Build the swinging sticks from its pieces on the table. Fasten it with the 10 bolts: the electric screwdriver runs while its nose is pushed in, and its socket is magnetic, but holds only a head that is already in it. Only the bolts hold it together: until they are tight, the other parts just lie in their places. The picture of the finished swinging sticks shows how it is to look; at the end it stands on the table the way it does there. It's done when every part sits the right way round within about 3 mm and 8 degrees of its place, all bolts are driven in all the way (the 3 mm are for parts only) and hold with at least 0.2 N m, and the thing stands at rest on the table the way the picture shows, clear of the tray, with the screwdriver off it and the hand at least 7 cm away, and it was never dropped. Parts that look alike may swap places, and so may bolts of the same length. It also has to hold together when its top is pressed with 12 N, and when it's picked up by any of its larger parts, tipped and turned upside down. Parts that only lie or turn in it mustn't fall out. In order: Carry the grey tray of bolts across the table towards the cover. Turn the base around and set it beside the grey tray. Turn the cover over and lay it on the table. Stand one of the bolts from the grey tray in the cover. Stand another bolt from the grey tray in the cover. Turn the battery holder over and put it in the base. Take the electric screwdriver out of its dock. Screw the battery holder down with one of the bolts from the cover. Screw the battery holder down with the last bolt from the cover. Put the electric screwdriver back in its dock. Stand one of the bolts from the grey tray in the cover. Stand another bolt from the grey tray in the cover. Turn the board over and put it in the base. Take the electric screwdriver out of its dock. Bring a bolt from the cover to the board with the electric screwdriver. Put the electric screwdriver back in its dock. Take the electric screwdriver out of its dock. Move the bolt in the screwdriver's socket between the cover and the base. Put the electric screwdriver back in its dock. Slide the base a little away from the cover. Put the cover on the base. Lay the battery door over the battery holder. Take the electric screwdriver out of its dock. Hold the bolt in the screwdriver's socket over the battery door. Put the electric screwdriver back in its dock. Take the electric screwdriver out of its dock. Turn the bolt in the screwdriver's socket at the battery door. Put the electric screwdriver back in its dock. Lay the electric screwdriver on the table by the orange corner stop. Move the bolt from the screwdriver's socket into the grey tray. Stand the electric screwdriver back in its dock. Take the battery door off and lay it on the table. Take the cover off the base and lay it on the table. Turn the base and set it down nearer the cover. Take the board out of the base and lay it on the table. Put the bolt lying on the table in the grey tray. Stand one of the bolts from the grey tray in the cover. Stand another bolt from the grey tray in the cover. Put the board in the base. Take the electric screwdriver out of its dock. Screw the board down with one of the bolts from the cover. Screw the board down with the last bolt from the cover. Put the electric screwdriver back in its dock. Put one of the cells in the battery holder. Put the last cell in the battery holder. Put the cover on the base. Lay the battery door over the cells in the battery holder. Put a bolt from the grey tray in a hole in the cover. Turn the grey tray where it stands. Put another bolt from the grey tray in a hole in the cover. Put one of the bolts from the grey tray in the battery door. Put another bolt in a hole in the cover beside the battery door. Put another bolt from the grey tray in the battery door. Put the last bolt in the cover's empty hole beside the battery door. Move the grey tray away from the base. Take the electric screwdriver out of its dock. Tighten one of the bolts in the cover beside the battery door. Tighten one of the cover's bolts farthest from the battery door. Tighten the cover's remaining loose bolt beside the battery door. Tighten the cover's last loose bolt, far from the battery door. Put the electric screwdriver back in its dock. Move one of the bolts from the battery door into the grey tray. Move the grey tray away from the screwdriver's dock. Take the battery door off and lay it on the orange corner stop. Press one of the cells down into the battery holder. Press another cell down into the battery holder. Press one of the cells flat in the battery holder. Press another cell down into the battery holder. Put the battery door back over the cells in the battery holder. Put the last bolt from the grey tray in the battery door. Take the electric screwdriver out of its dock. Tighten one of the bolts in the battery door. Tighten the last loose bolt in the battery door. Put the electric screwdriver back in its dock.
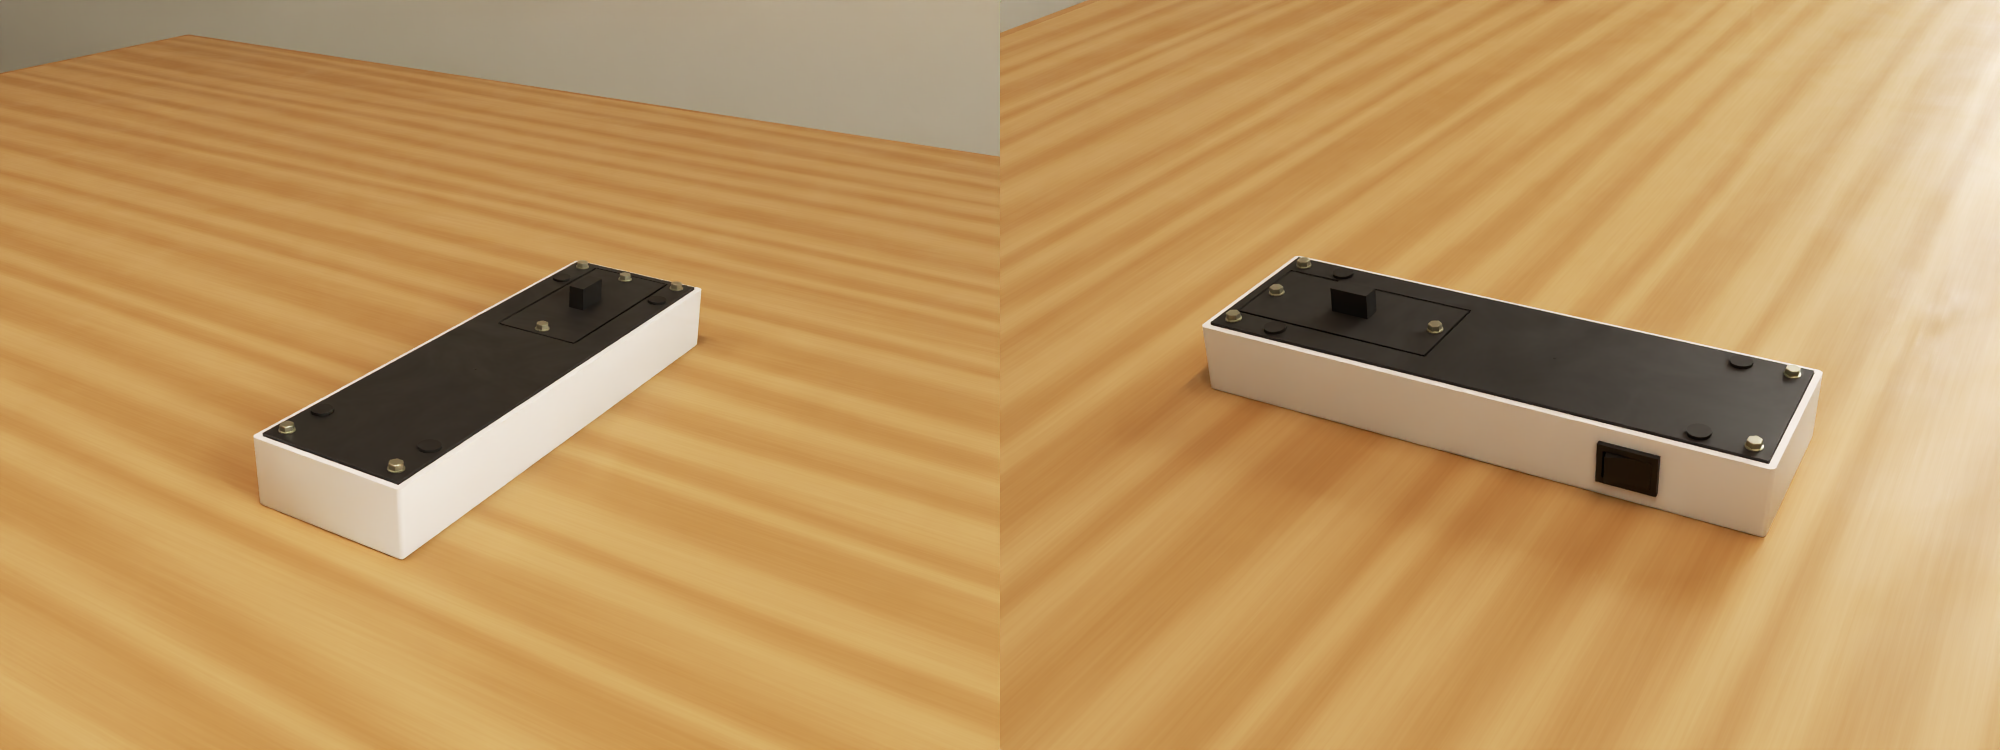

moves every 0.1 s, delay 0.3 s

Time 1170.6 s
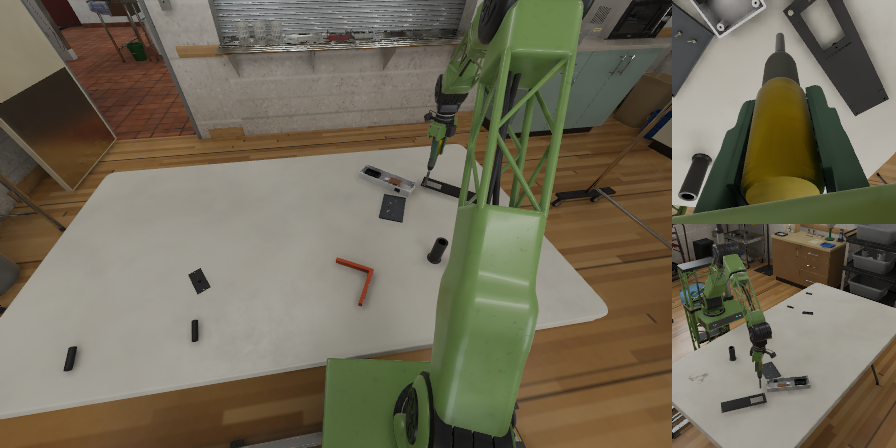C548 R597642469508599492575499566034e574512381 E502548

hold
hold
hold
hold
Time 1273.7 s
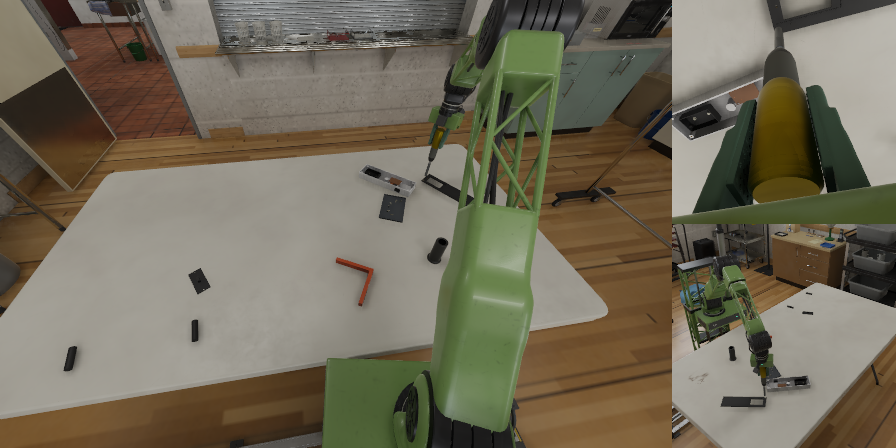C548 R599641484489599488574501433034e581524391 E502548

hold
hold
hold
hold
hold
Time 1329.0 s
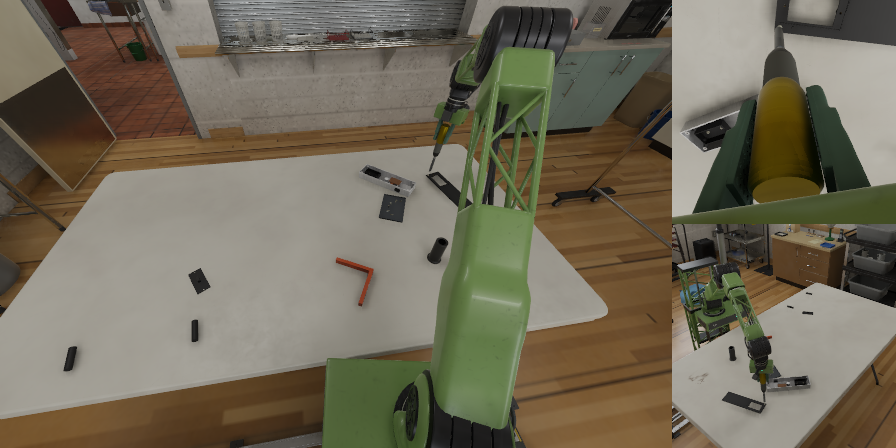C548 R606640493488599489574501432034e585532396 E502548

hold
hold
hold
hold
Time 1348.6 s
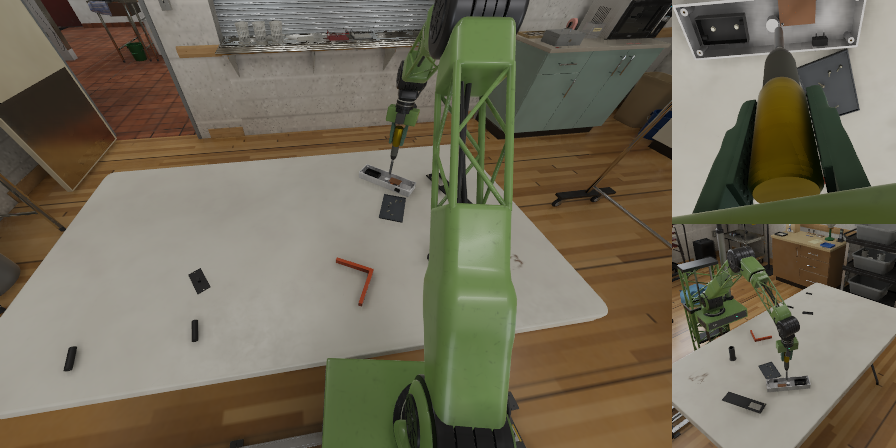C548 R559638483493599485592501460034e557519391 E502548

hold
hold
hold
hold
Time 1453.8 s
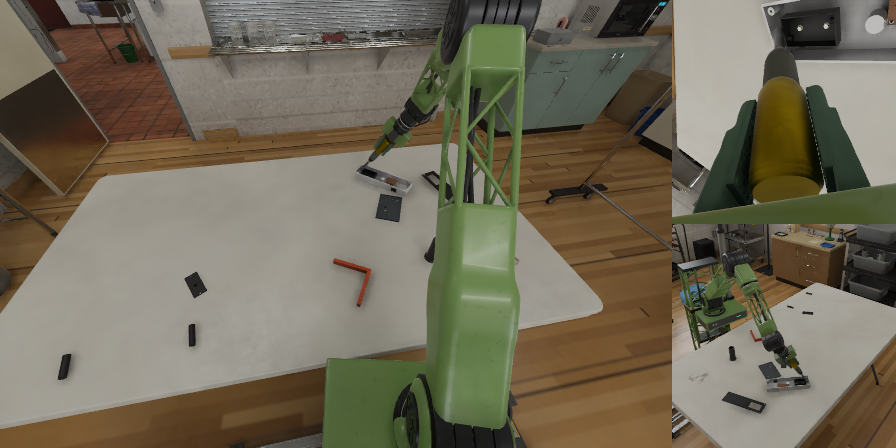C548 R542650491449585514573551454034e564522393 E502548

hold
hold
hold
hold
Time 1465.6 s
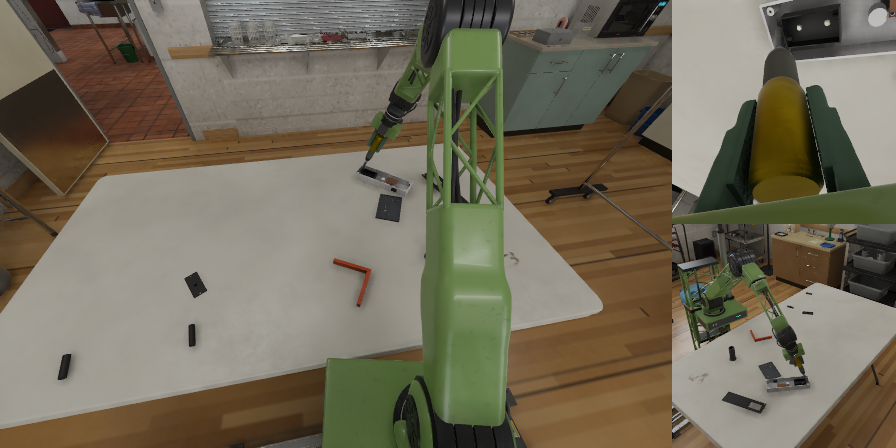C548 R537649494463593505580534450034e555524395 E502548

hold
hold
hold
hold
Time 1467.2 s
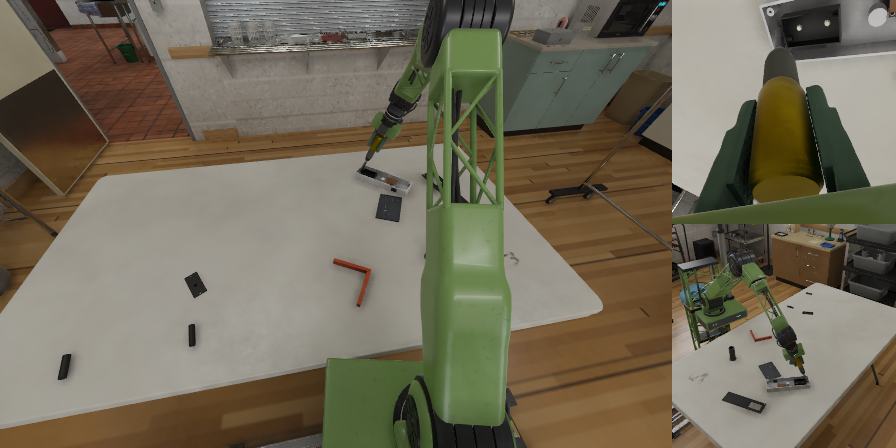C548 R537649494463593505580534450034e555524395 E502548

R500501500
hold
hold
hold
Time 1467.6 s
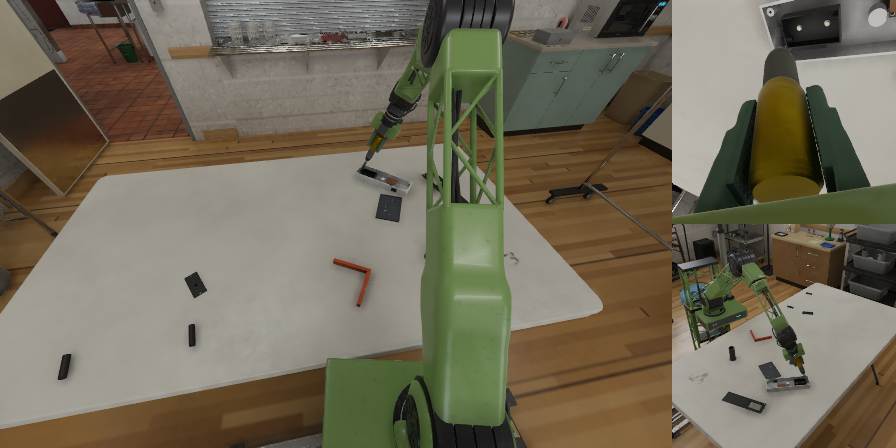C548 R537649494463593505580534450034e556524395 E502548

hold
hold
hold
hold
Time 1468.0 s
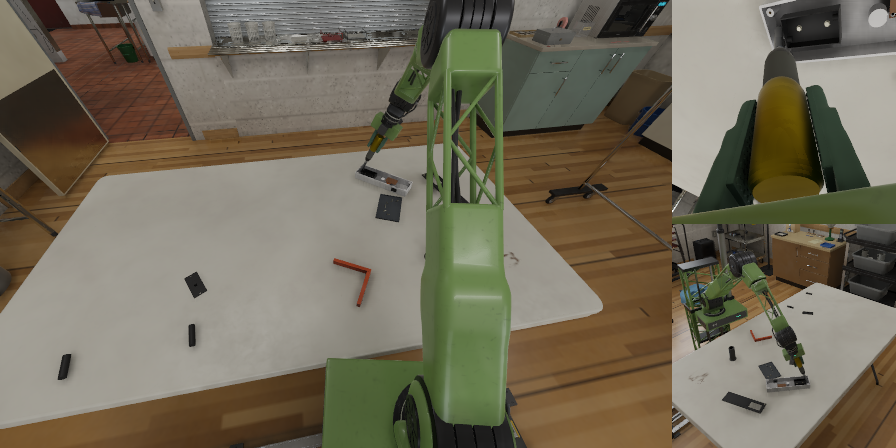C548 R537649494463593505580534450034e556524395 E502548

hold
hold
hold
hold
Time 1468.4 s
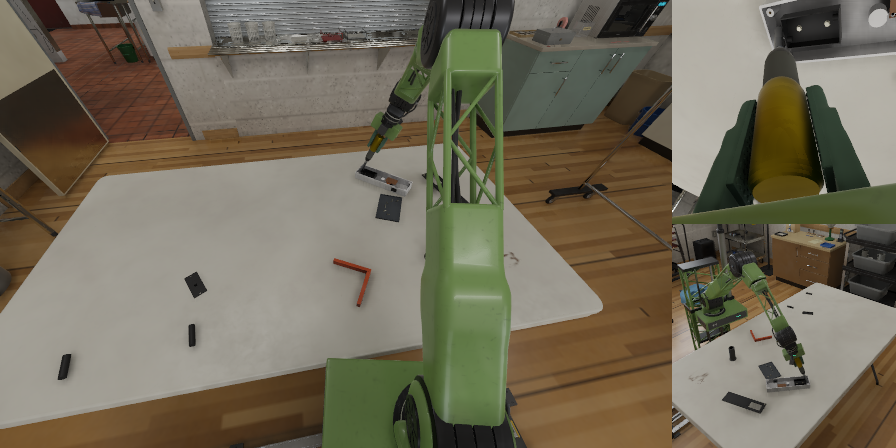C548 R537649494463593505580534450034e556524395 E502548

hold
R500500500
hold
R500501501
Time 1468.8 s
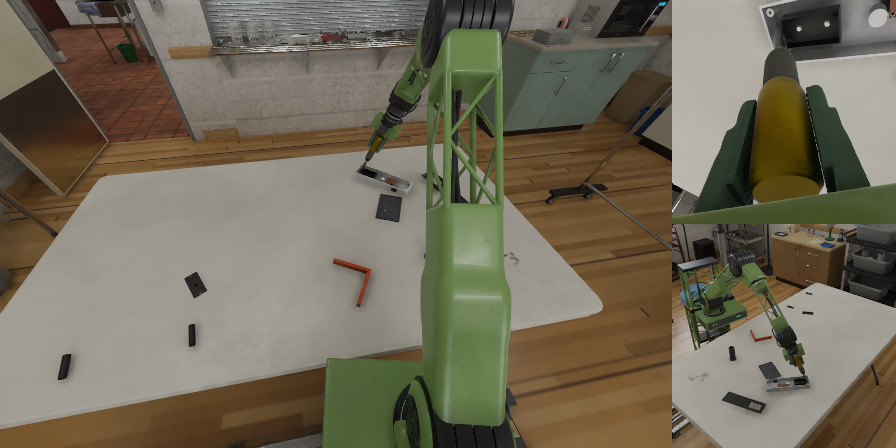C548 R537649494463593505580534450034e556524395 E502548

hold
hold
hold
hold
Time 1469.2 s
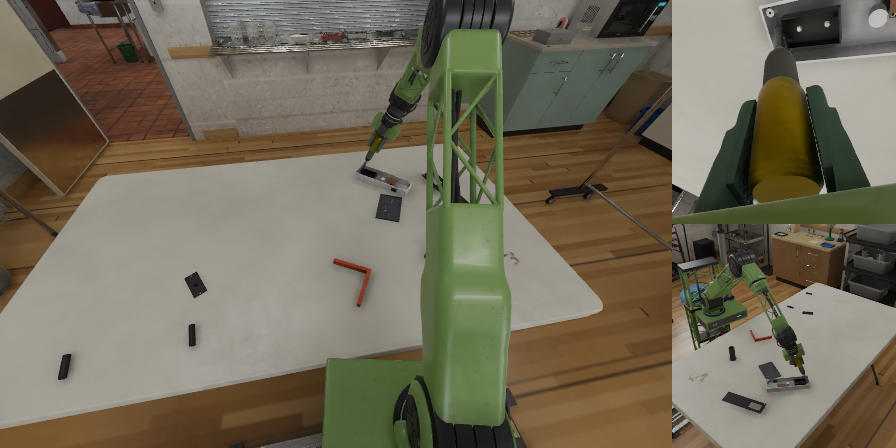C548 R537649494463593505580534450034e556525395 E502548

hold
hold
hold
hold
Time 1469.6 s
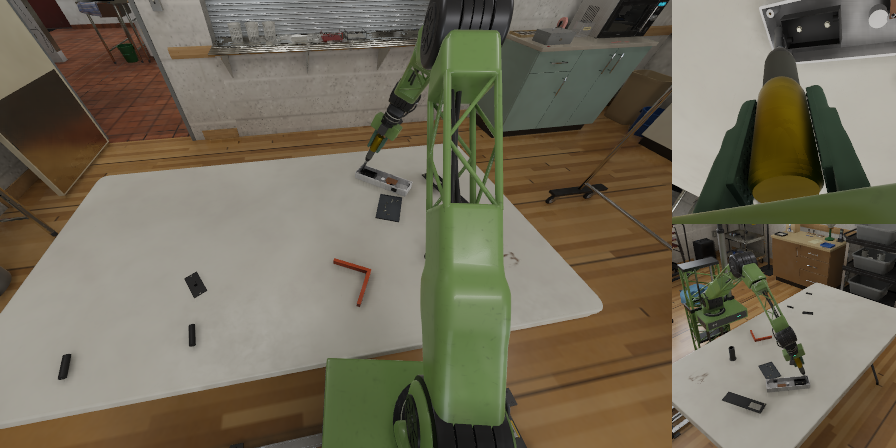C548 R537650495463593505580534450034e556525395 E502548

hold
hold
hold
hold
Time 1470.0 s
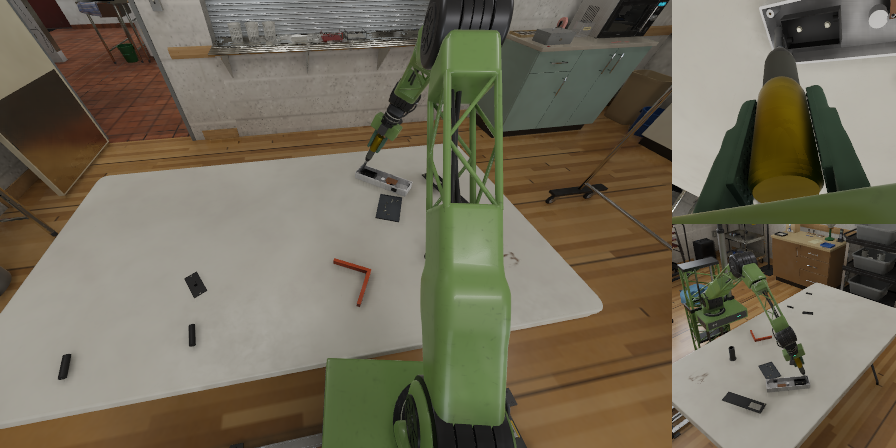C548 R537650495463593505580534450034e556525395 E502548

hold
hold
hold
hold
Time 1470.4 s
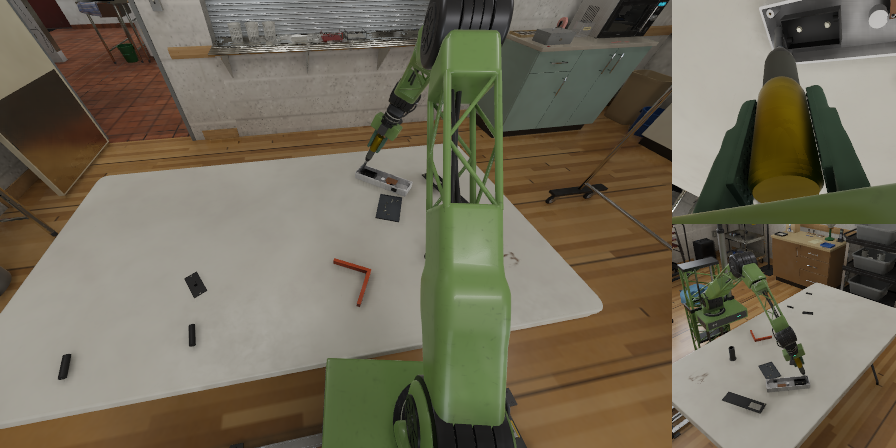C548 R537650495463593505580534450034e556525395 E502548

hold
hold
hold
hold
hold
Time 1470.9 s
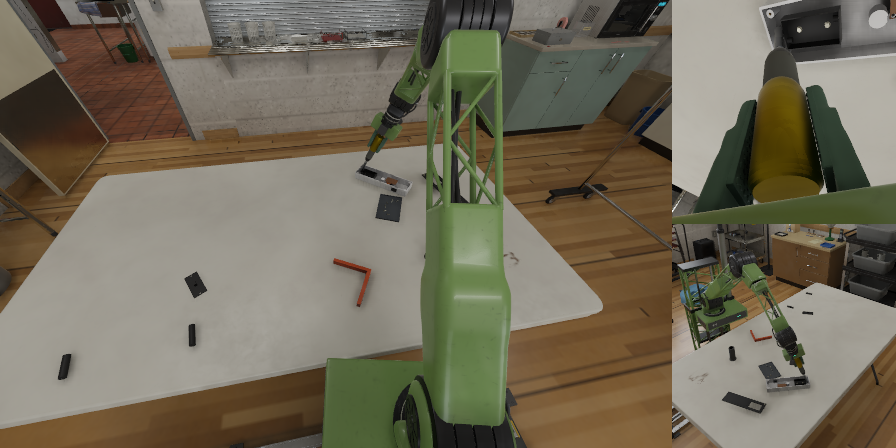C548 R537650495463593505580534450034e556525395 E502548

hold
hold
hold
hold
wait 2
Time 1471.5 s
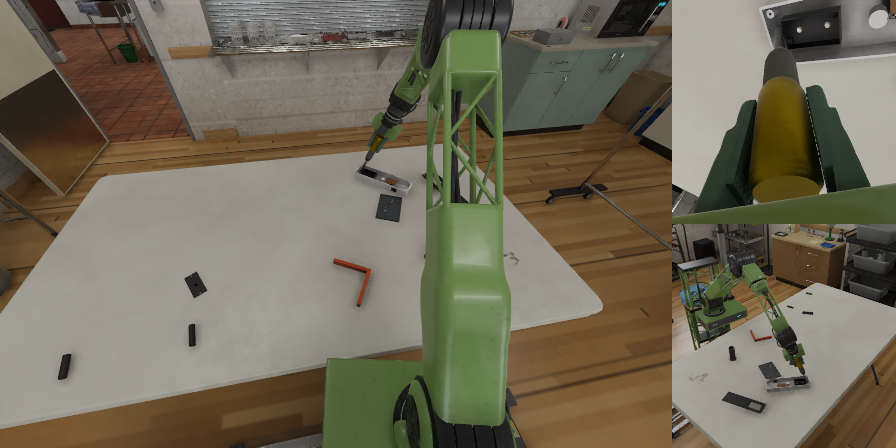C548 R537650495463593505580534450034e556525395 E502548

hold
hold
hold
hold
hold
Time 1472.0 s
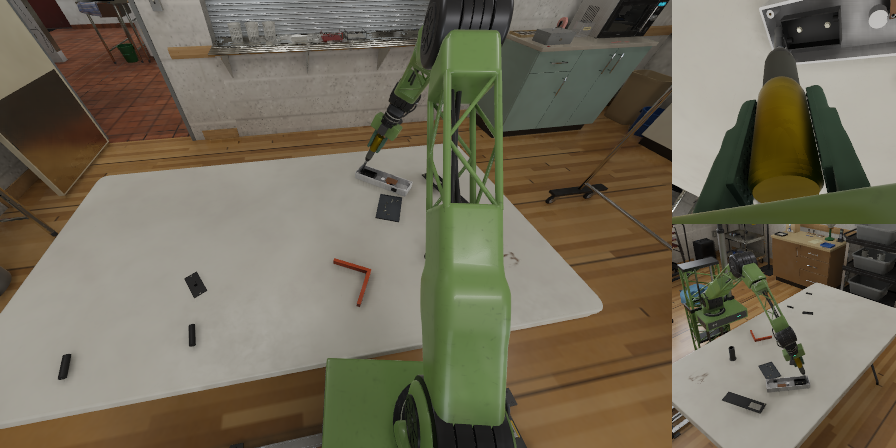C548 R537650495463593505580534450034e556525395 E502548

hold
hold
hold
hold
hold
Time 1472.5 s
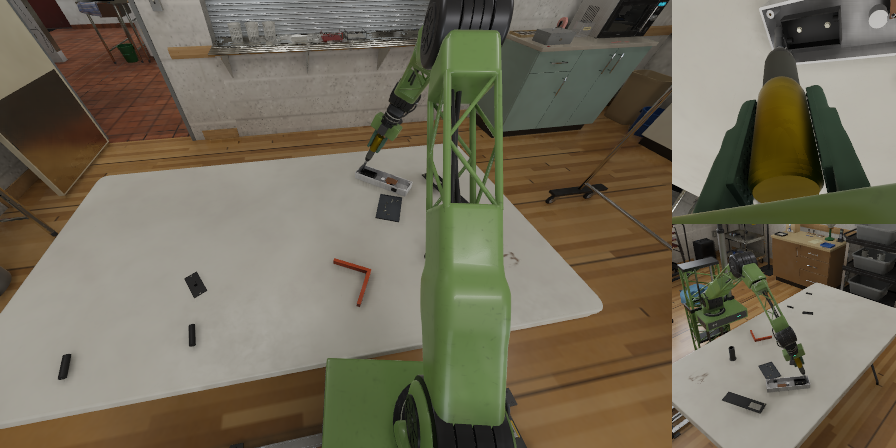C548 R537650495463593505580534450034e556525395 E502548

hold
hold
hold
hold
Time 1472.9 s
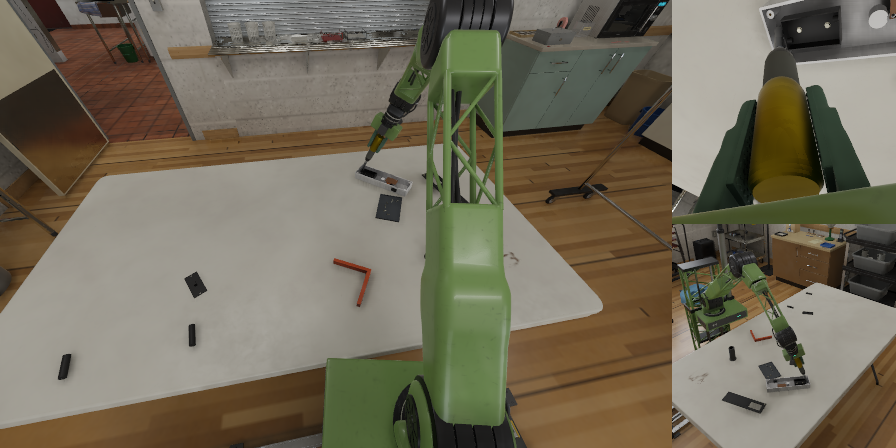C548 R537650495463593505580534450034e556525395 E502548

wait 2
R500501499500500501500
R502501498501500502500
R502501498501500502500
hold
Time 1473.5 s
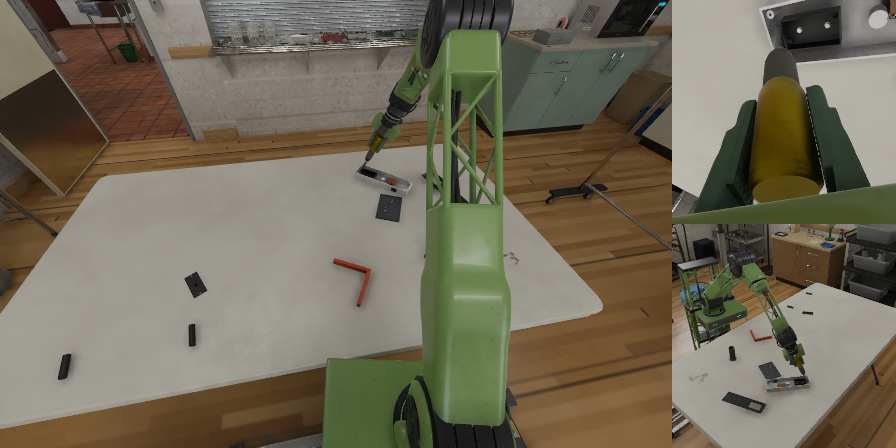C548 R537650495463593505580534450034e556525395 E502548

hold
hold
hold
R501501500
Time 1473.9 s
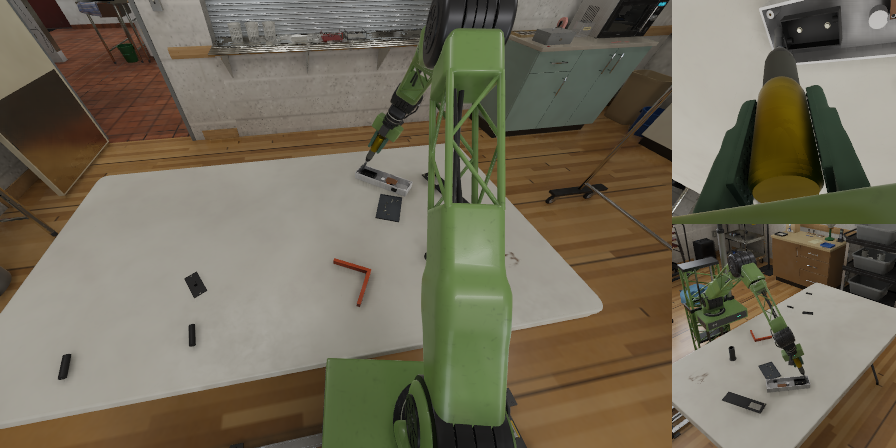C548 R538650494461592506579536450034e557524395 E502548

hold
hold
hold
hold
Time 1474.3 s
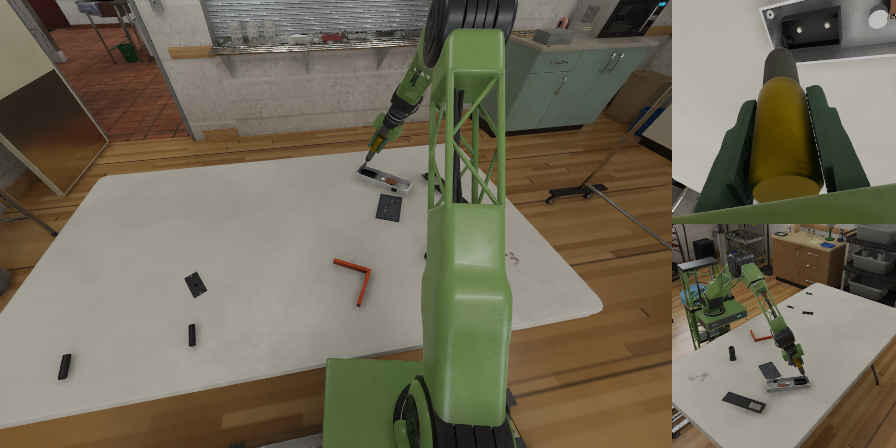C548 R538650494461592506579537450034e557524395 E502548

hold
hold
hold
hold
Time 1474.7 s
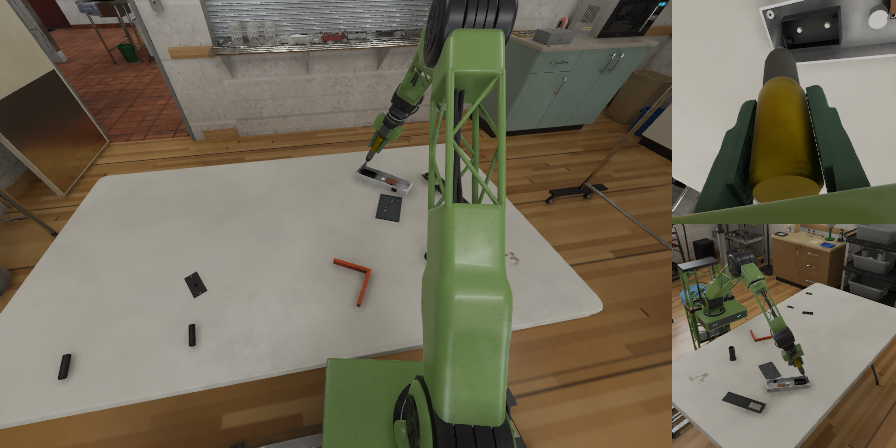C548 R538650494461592506579537450034e557524395 E502548

hold
hold
hold
hold
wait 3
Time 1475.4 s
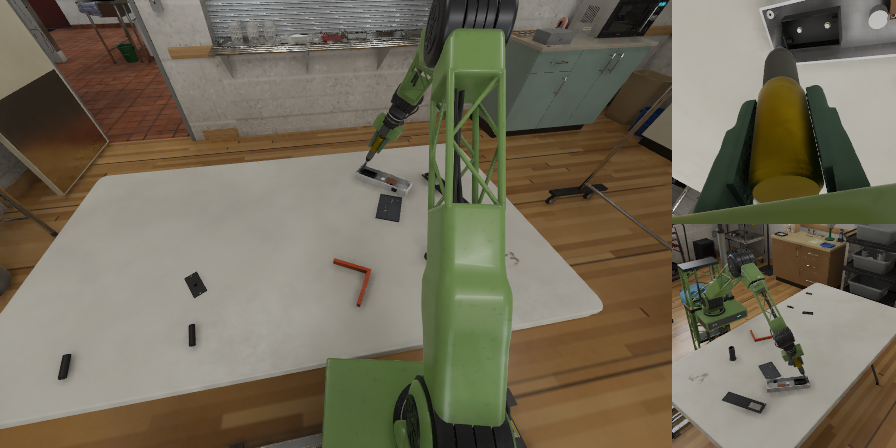C548 R538650494461592506579537450034e557524395 E502548

hold
hold
hold
hold
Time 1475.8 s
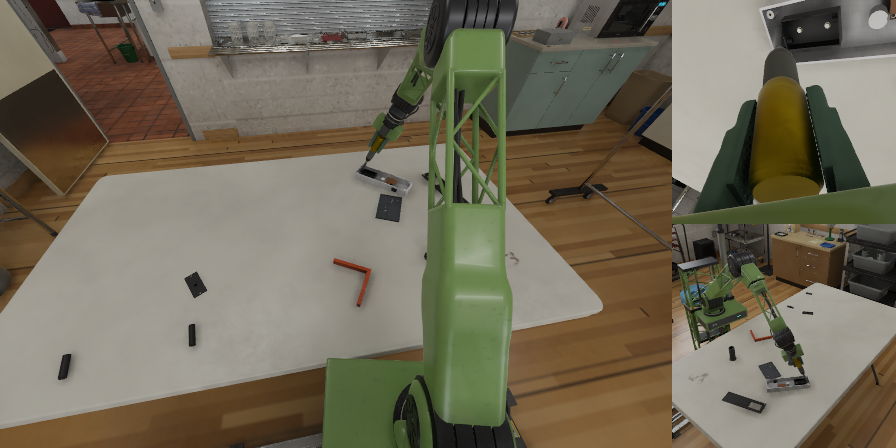C548 R538650494461592506579537451034e557524395 E502548

hold
hold
hold
hold
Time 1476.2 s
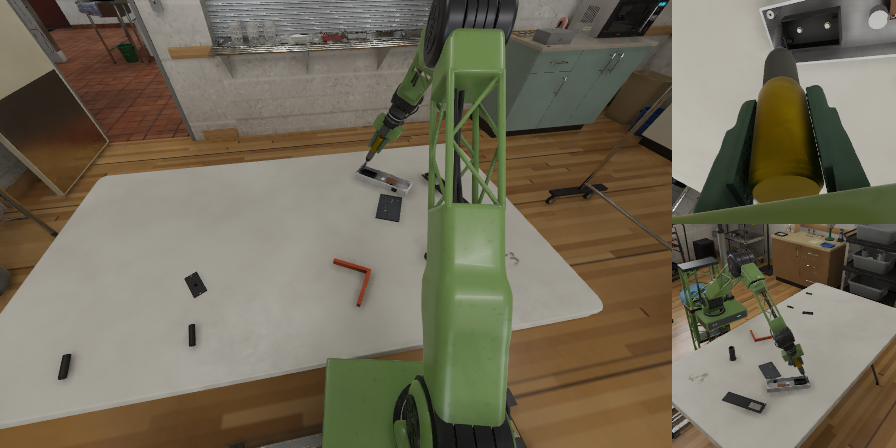C548 R538650494461592506579537450034e557524395 E502548

hold
hold
hold
hold
hold
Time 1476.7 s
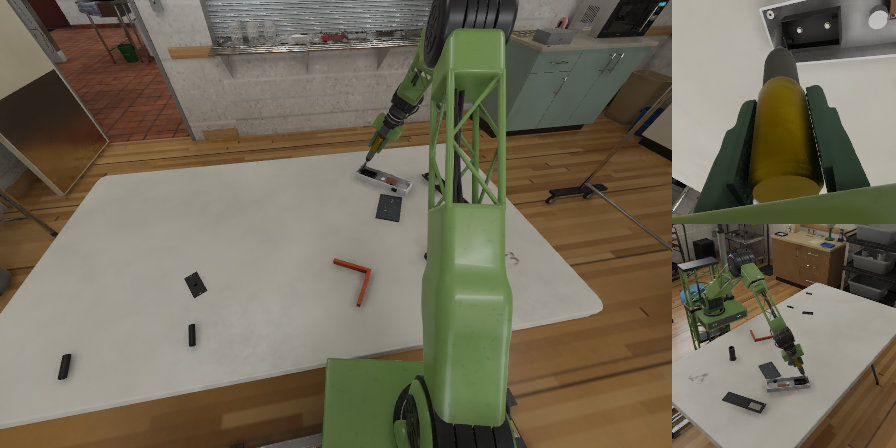C548 R538650494461592506579537450034e557524395 E502548

hold
hold
hold
hold
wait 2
